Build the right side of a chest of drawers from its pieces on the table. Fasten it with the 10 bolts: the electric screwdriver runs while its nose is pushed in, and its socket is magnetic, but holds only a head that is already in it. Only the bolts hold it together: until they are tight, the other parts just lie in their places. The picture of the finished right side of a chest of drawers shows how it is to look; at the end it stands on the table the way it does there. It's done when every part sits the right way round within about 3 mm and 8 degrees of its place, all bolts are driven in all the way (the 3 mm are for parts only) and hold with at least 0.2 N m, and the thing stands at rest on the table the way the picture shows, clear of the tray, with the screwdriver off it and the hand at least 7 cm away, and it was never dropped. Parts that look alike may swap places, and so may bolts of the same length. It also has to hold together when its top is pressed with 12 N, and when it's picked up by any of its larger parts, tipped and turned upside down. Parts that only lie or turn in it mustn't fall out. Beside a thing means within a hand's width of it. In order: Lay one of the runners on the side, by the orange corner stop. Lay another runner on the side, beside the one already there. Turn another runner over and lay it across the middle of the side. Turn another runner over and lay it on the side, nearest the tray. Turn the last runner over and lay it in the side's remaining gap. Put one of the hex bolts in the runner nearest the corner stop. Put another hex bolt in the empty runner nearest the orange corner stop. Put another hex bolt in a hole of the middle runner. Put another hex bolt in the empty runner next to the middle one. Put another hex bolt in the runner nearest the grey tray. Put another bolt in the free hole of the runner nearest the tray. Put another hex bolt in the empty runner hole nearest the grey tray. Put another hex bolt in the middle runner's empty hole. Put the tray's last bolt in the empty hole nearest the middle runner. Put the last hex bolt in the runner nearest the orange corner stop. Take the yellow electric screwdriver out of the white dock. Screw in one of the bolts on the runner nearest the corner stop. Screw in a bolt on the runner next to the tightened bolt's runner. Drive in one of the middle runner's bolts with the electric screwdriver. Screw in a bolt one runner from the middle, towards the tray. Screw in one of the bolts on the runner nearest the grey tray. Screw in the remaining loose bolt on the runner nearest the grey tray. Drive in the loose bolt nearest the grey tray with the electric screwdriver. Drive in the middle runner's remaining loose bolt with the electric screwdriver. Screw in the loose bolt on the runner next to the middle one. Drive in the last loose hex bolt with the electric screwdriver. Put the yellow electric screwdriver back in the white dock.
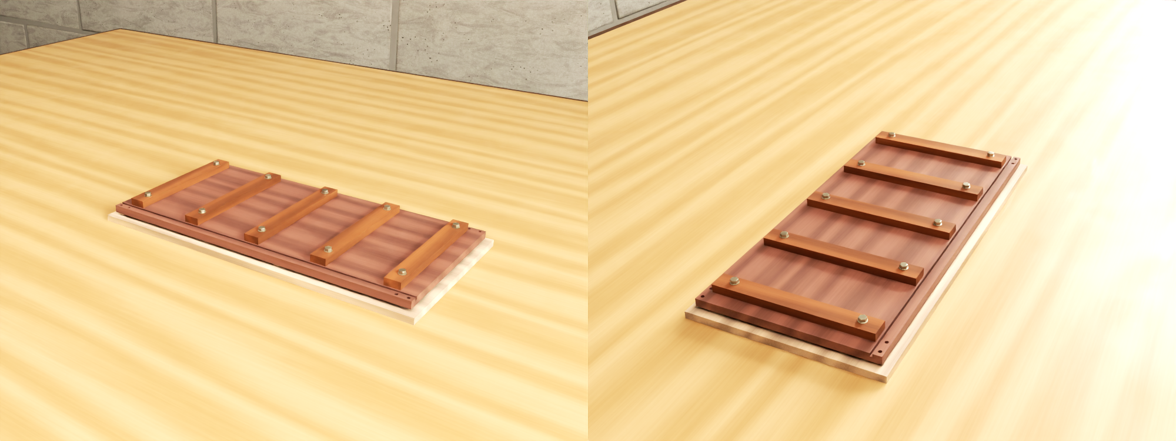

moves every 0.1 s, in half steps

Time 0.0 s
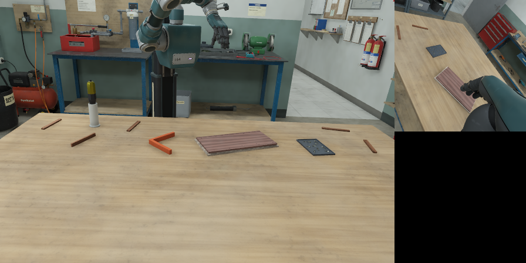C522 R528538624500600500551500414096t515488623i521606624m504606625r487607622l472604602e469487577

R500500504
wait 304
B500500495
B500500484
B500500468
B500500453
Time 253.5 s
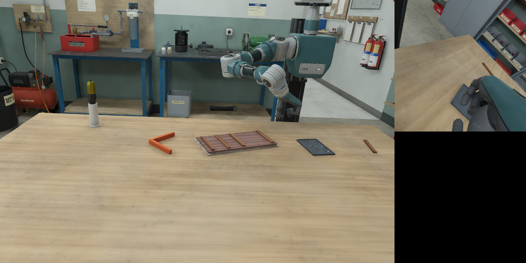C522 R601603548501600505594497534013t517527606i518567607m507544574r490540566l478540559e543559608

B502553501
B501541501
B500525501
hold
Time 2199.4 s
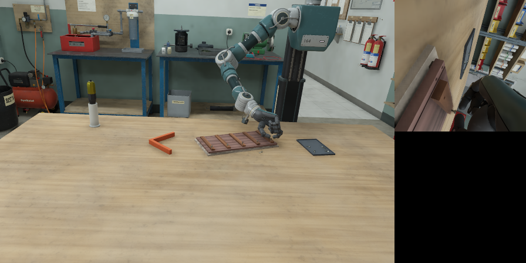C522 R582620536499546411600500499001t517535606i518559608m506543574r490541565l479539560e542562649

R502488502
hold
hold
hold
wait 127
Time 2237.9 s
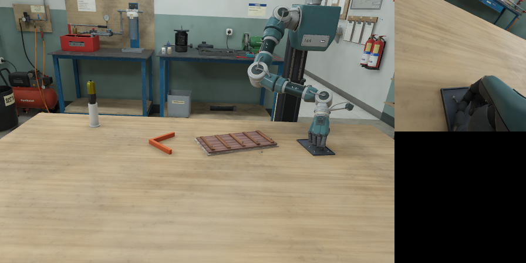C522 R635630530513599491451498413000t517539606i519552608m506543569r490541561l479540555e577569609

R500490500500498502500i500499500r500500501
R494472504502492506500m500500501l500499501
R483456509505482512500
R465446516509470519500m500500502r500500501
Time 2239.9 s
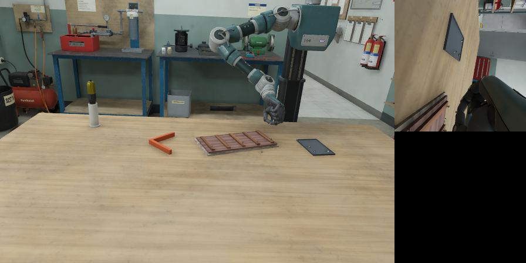C522 R581612555455560433583500444000t517540606i519553608m506543571r490541563l479540558e528534636

R446526532475458516500
R456532525479466513500
R469536518485474509500
R487526509490486505500
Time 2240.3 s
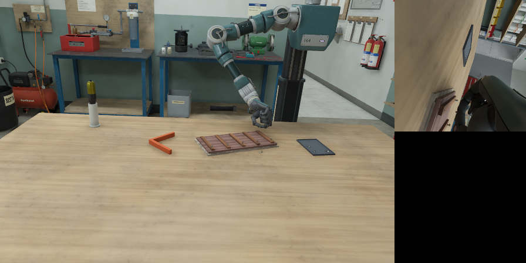C522 R573619559468547418593500464000t517540606i519553608m506543571r490541563l479540558e526532644

R498512504
hold
R502498502
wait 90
R502500502
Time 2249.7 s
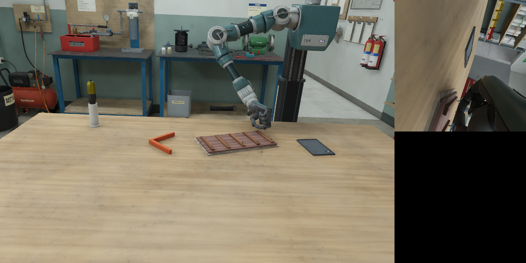C522 R573619559468546417593500464000t517540606i519553608m506543571r490541563l479540558e526533644

R502504502
R502508504
R502508504
R502506504
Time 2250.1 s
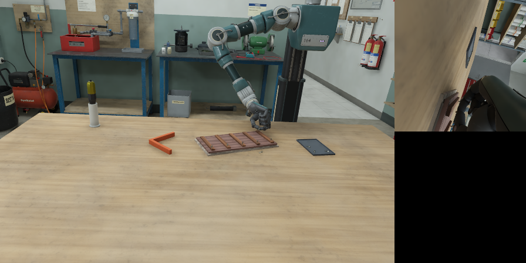C522 R573621559468546417593500464000t517540606i519553608m506543571r490541563l479540558e527533644

R502504504
hold
hold
R502500502
hold
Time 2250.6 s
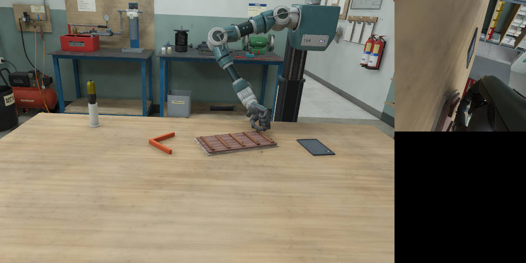C522 R573622560468546417593500464000t517540606i519553608m506543571r490541563l479540558e527534644

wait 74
R500500500
hold
hold
hold
hold
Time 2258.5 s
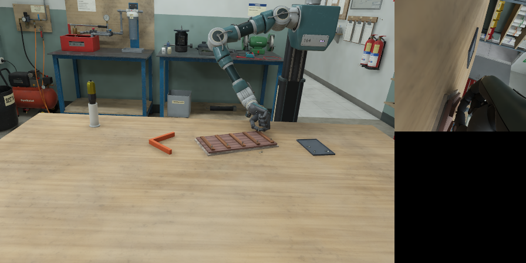C522 R573622560468546417593500464000t517540606i519553608m506543571r490541563l479540558e527534643

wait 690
R504498502
hold
hold
hold
hold
hold
hold
hold
hold
hold
hold
hold
hold
hold
hold
hold
hold
hold
hold
hold
hold
hold
hold
hold
hold
hold
hold
hold
hold
hold
hold
hold
hold
hold
hold
hold
hold
hold
hold
hold
hold
hold
hold
hold
hold
hold
hold
hold
hold
hold
hold
hold
hold
hold
hold
hold
hold
hold
hold
hold
hold
hold
hold
hold
hold
hold
hold
hold
hold
hold
hold
hold
hold
hold
hold
hold
hold
hold
hold
hold
hold
hold
R500500502
hold
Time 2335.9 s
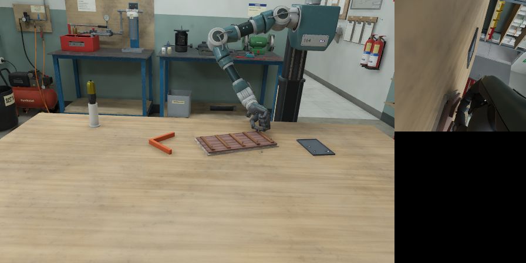C522 R573622560468546417593500464000t517540606i519553608m506543571r490541563l479540558e527534643

R502500502
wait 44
R502496502
hold
R502498502
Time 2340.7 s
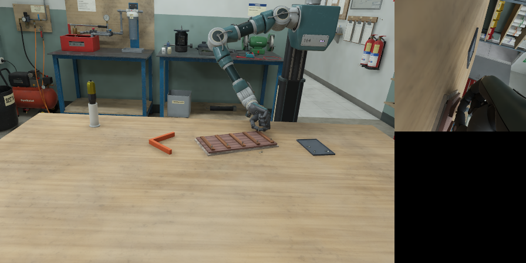C522 R573622560468546417593500464000t517540606i519553608m506543571r490541563l479540558e527534643

R502500500
hold
R502500502
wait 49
R502496500
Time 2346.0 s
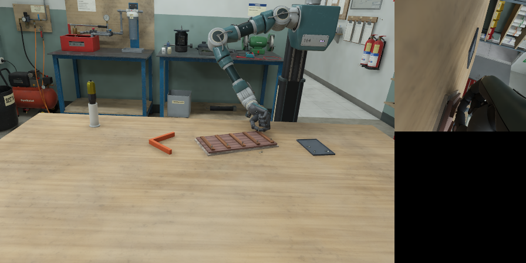C522 R573622560468546417593500464000t517540606i519553608m506543571r490541563l479540558e527534643

hold
R502498500
hold
R502500502
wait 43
R502498502
hold
hold
hold
hold
hold
hold
hold
